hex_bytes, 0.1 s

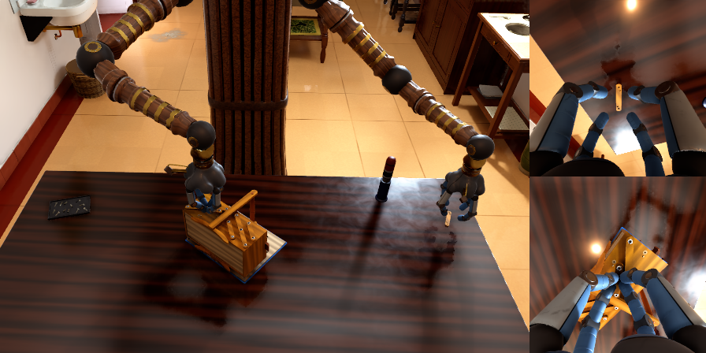R -167 1027 1018, -1 100 0, 75 0 66, 5, tips 0 -12 179, 17 3 178, 3 13 179, -15 -3 177. L 706 1144 1134, 0 100 0, -93 0 -36, 58, tips 0 39 179, 38 0 179, 0 -39 179, -39 0 179. Base. Camera 1982, 1 66 75, 100 -2 0

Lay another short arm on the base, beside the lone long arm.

7FD7FF8058008027F2FFF800800800800800800800800800800800800800800800800800800B33800800800800800800800800800800800800800800800
